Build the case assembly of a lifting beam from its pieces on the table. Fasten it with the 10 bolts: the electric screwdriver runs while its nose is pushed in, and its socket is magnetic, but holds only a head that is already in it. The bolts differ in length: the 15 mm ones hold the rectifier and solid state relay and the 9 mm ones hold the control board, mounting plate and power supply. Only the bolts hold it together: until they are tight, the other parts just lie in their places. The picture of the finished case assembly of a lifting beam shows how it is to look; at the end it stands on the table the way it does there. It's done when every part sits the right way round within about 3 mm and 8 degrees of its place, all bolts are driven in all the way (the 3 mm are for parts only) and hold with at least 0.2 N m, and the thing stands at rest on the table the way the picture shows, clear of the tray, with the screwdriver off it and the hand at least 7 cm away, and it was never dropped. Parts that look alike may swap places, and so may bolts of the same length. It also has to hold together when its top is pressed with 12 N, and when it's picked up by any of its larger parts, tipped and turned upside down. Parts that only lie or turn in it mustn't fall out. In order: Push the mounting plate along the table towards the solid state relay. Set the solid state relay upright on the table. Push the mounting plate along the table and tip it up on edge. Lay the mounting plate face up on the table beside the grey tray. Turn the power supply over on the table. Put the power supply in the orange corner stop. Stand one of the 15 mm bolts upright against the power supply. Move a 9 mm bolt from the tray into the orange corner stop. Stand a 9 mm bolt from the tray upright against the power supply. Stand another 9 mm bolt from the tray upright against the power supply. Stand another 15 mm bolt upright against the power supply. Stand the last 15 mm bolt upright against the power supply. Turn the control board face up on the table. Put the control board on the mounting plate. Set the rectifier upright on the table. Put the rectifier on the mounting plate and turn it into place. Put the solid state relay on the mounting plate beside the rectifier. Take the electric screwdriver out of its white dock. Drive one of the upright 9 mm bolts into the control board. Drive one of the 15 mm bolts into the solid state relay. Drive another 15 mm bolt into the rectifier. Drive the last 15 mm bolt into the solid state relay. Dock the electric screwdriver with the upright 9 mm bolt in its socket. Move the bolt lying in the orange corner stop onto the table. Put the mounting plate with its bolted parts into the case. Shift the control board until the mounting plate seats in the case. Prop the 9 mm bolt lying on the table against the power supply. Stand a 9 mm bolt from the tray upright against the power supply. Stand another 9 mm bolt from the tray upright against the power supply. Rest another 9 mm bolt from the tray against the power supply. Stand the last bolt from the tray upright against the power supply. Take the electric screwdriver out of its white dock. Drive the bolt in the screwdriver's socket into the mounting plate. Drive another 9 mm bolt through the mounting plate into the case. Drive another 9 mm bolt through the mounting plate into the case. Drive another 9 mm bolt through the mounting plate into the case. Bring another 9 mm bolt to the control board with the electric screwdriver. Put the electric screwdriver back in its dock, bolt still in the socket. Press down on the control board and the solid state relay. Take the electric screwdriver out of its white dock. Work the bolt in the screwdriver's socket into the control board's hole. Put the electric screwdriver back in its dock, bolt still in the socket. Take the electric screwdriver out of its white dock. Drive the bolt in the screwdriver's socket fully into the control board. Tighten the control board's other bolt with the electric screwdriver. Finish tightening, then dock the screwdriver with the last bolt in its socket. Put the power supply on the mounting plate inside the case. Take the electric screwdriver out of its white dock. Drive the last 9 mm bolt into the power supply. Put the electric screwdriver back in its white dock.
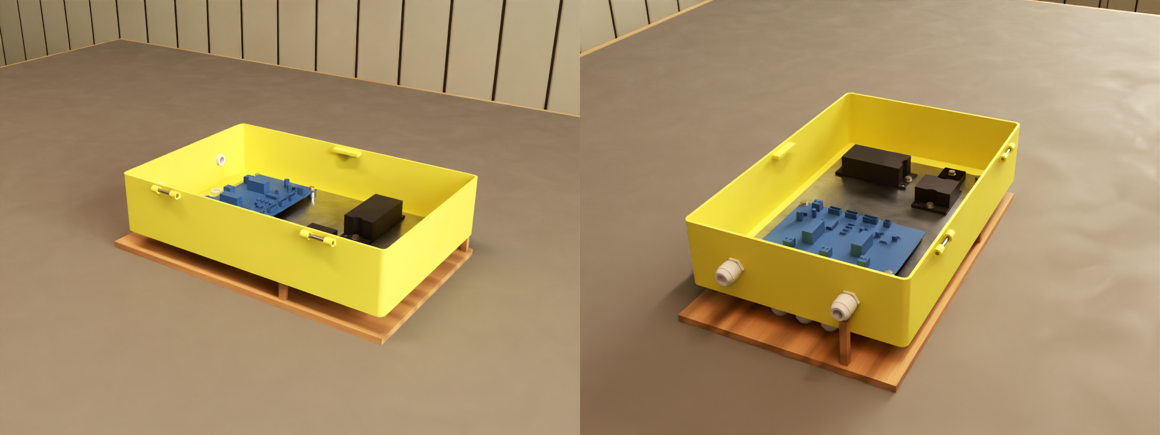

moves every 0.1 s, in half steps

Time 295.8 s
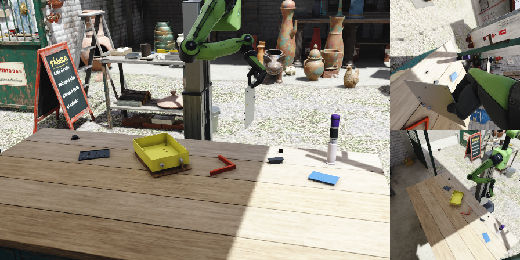C521 R567624710464581453592520465000t517528624i521539621m505538620r490543556e491580717

B511500500
B510500500
B509500500
B509500500
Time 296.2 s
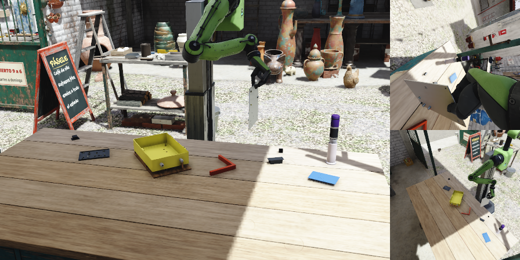C521 R571624709464581453592520465000t517528624i521539621m505538620r490543556e495580716

B509500500
B509500500
B508500500
B508500500
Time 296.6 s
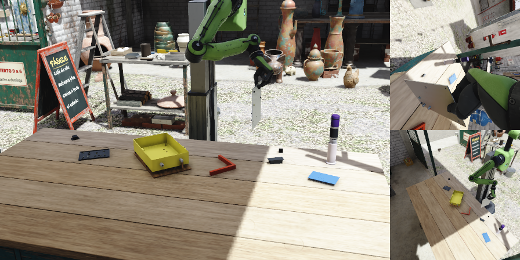C521 R574624708464581453592520465000t517528624i521539621m505538620r490543556e499580715

B508500500
B507500499
B507500499
B506500500
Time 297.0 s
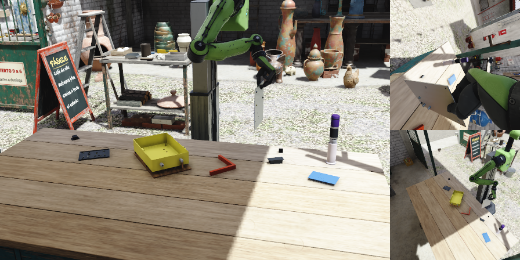C521 R577624707464581453591520465000t517528624i521539621m505538620r490543556e502580714

B506500500
B505500500
B505500500
B505500500
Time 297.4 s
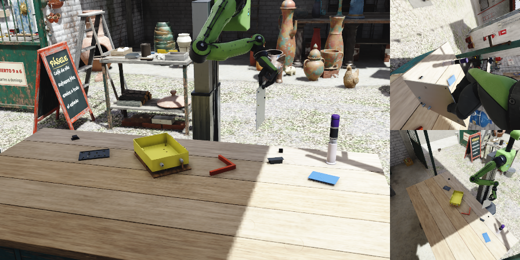C521 R579624706464581453591520465000t517528624i521539621m505538620r490543556e504580714

B505500500
B504500500
B503500500
B503500500
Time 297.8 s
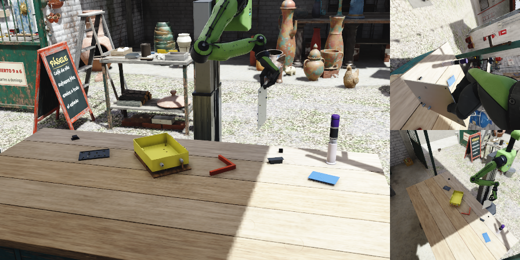C521 R581624706464581453591520465000t517528624i521539621m505538620r490543556e506580713

B503500500
hold
B502500500
hold
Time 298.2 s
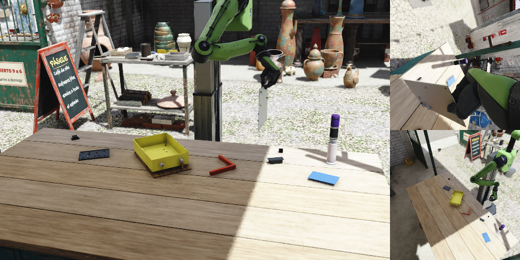C521 R581624705464581453591520465000t517528624i521539621m505538620r490543556e506580713

hold
hold
hold
hold
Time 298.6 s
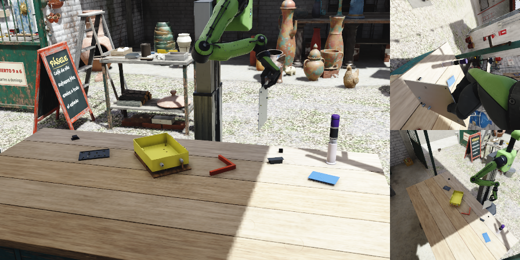C521 R581624705464581453591520465000t517528624i521539621m505538620r490543556e507580713

B500500499
R501498502501502502500
R498498501 B500500498
B500500497
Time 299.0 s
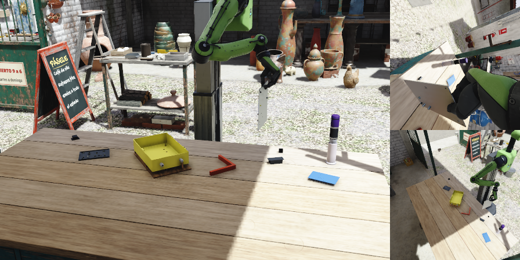C521 R581624705463581454591520464000t517528624i521539621m505538620r490543556e507581713

R496498502 B500500496
R496498502 B500500495
R496496502 B500500495
R498496501502502499500 B500500494
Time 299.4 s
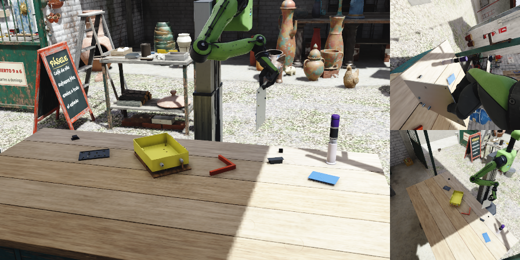C521 R579624704463581454590520463000t517528624i521539621m505538620r490543556e505580713

B500500494
R499498503500500500500 B500500494
B500500494
R499498503 B500500492
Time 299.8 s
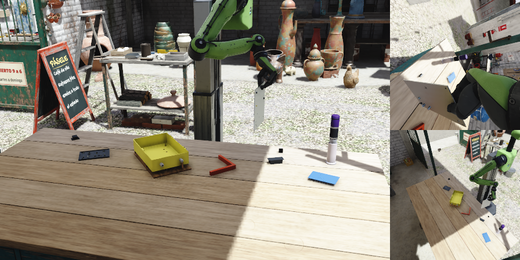C521 R577624704462581456590520461000t517528624i521539621m505538620r490543556e503578714

R496498502 B500500491
R496498502498502501500 B500500491
B500500491
R500498504 B500500491
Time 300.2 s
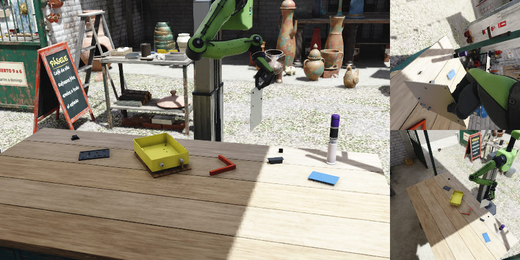C521 R573624703460581457588521458000t517528624i521539621m505538620r490543556e500577715

B500500490
R499498503 B500500489
R497498504 B500500488
R497498504i493484489 B500500488
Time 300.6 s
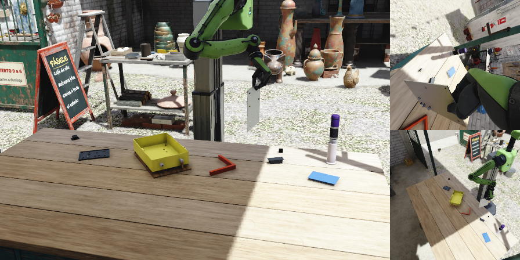C521 R569624702459581458587521455000t517528624i521539621m505538620r490543556e497577716

R497498504 B500500488
B500500487
R499498503 B500500487
R499498503500502500500 B500500486
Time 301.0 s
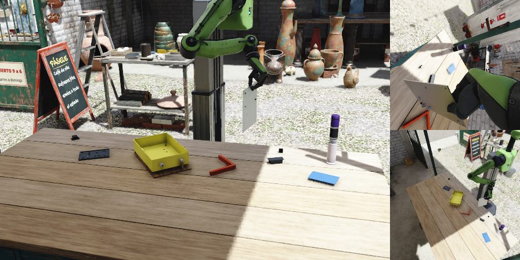C521 R565624701458581460585520452000t517528624i521539621m505538620r490543556e493576717

B500500486
R499498503 B500500485
R499498503 B500500484
R499498503498500501500 B500500484
